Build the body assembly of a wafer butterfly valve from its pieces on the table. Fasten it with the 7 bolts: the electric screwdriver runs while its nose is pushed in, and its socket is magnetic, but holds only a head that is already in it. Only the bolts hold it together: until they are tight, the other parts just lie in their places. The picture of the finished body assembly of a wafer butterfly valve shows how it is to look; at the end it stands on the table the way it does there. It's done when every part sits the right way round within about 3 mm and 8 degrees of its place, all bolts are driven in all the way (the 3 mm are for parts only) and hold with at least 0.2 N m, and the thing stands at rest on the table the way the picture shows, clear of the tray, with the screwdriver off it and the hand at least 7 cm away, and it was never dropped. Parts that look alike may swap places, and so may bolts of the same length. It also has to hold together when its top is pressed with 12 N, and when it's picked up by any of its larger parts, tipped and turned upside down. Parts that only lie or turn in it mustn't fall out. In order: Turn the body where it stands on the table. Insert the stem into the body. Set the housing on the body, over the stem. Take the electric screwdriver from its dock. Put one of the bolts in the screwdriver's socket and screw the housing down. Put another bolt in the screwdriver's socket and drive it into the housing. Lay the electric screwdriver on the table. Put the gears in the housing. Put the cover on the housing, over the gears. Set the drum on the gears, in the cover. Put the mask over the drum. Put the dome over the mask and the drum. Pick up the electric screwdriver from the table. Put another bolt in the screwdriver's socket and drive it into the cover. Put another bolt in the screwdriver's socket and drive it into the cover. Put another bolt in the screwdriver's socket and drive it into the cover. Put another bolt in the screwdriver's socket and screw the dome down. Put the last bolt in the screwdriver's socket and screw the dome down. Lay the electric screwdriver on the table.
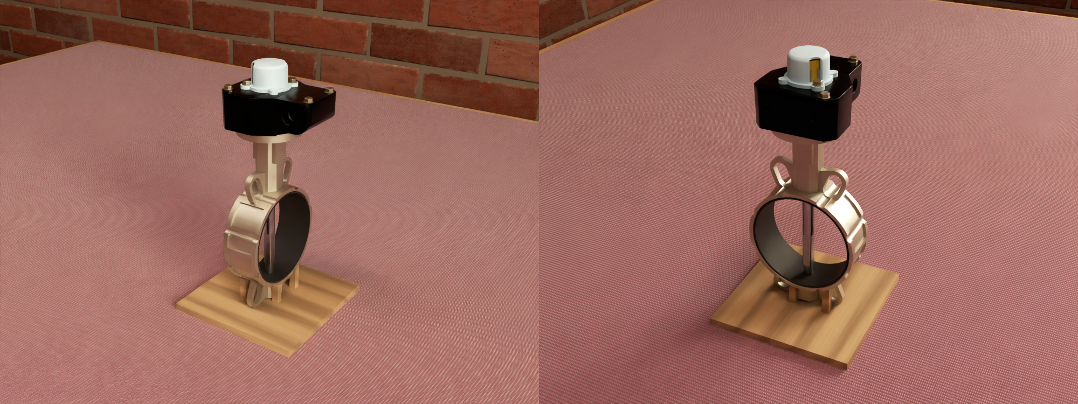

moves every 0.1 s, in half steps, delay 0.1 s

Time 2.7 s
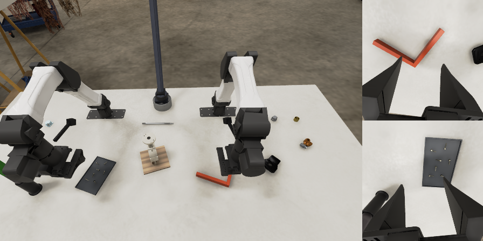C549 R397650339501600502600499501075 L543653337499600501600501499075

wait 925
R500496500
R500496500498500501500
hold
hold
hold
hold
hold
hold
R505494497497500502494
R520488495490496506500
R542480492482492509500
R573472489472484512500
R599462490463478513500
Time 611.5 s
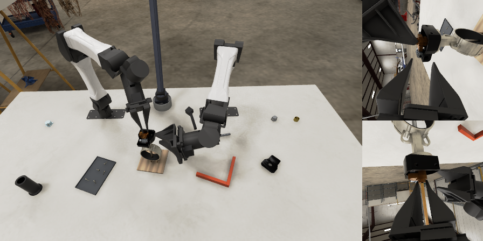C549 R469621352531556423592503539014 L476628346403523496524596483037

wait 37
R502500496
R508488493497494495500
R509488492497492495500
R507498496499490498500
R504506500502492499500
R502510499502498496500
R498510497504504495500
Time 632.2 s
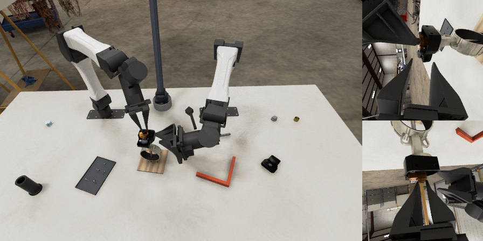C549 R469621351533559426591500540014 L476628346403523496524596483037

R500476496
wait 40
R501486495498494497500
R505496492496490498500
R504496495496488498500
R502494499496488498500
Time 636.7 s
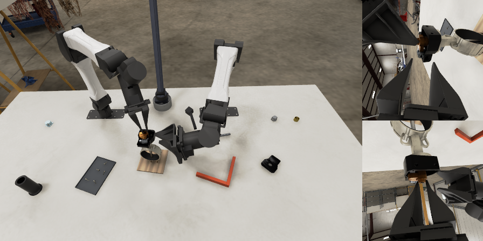C549 R469621351534560427591499541014 L476628346403523496524596483037

R498498497500494500500
R493504492502504503500
R493506492503510505500
R496506498503514505500
R501504497502516503500
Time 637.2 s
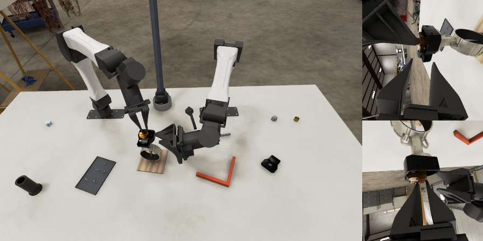C549 R469621351535560428590499543014 L476628346403523496524596483037

R502504496502518503500
hold
hold
R496500493500506500500
R494496494496498498500
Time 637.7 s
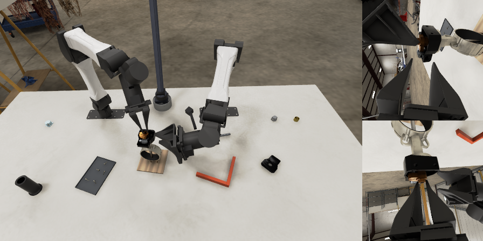C549 R469622351531561428592500539014 L476627346403523496524596483037

R494494494496494498500
hold
R498494497
hold
hold
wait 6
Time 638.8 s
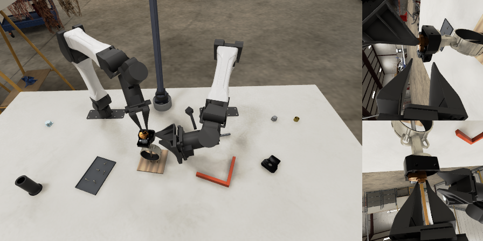C549 R469621351532561428591500541014 L476627346403523496524596483037

hold
hold
hold
hold
hold
hold
hold
hold
hold
hold
hold
hold
hold
hold
hold
hold
hold
hold
hold
hold
hold
hold
hold
hold
hold
hold
R498494497
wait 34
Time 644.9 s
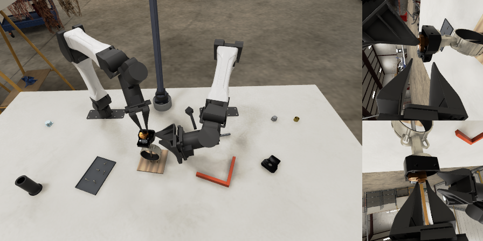C549 R469621351533561428591500541014 L476627346403523496524596483037

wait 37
R505498497502496499500
R510502497503494501500
R508506502505492501500
R503512510
R494516510507496500500
R487522510508500502500
R481528504512504504500
R480534498514506508500
R485532495514508508500
R493530492513508506500
R503526498
R511526503510504508500
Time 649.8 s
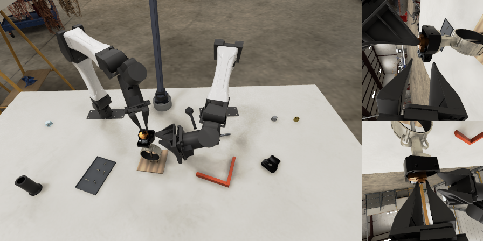C549 R469622351533562429591498541014 L476627346403523496524596483037

R502526508505502509500
R493526511502498508500
R495524515503494505500
R504524519504488502500
R505528509508490505500
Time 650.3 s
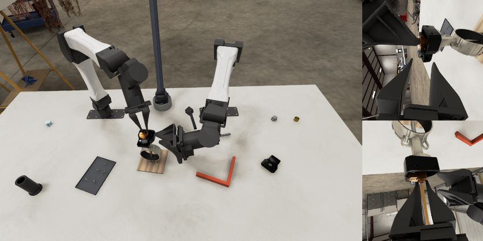C549 R470622352532563430591499541014 L476627345403523496524596483037

R503530498510492508500
R498532492511498507500
R494530490511504507500
R486526492508506505500
R480522493502510503500
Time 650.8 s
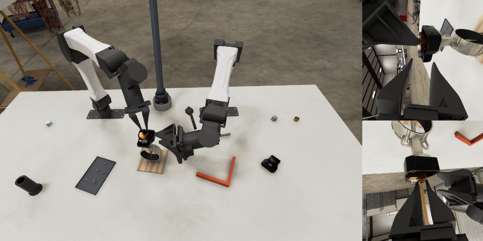C549 R469622351533563430591499541014 L476627346403523496524596483037

R485520502502508503500
R491518508502504503500
R492512510
R492504510502502503500
R491502508
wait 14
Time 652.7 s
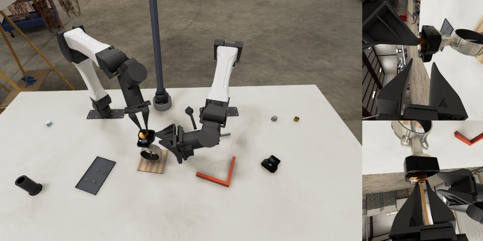C549 R469622351533563429591498541014 L476627345403523496524596483037

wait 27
R493498504501502502500
R500494500499500498519
R502490499498500497500
hold
hold
hold
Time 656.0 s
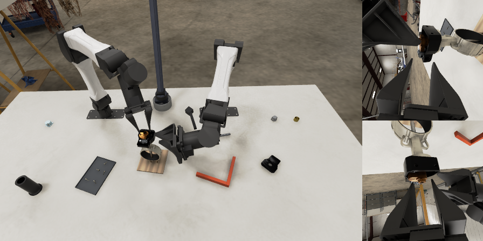C549 R469622351533563429591498541033 L476627345403523496524596483037

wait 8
R503490501
R498476508498502497500
R492456519
R488442526497504495500
R485432530
R486428527
R484436524496502493500
R485450518
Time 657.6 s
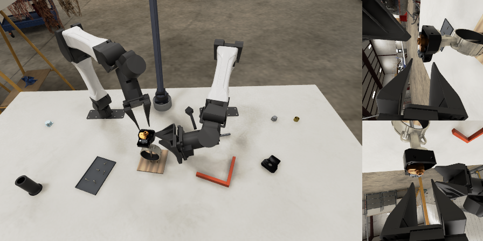C549 R469616354534562429591497541033 L476627345403523496524596483037

R488466514498502497500
hold
hold
hold
hold
hold
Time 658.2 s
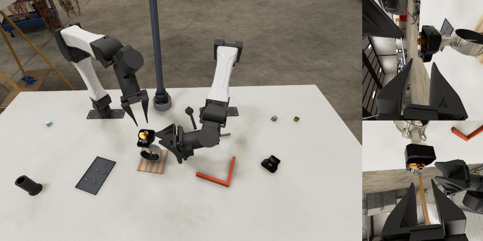C549 R468614355534562429591497541033 L476627345403523496524596483037

hold
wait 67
R494478506497502495495
R497486499500496500500
R497498488506488506495
R500502477510478513495
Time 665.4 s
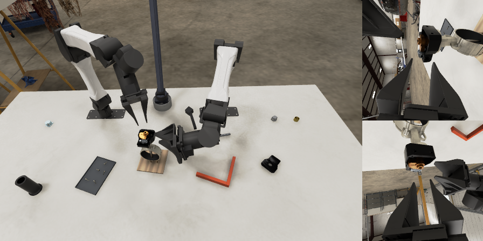C549 R468613355534562429591497541028 L476627345403523496524596483037

R506500466511466519495
R506506459513458522495
R505514462515448526495
R502518468515444526495
R502520473514440524495
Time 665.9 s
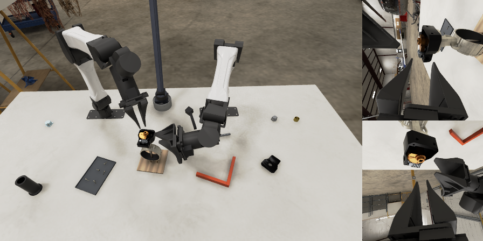C549 R468612348539566436585501552016 L476627345403523496524596483037

R502524480515442521496
R502528487513446518500
R504534488511454514497
R508542486508462509500
R509544488
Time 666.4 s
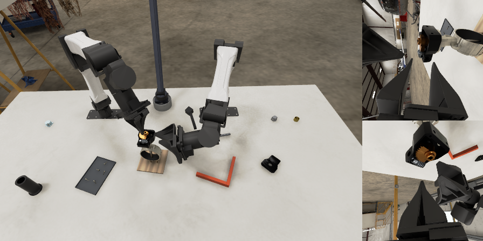C549 R469615343547574451568505573000 L476627345403523496524596483037

R508538490
R506532494502488503500
R504530495
R501516497
R498500501499498498500
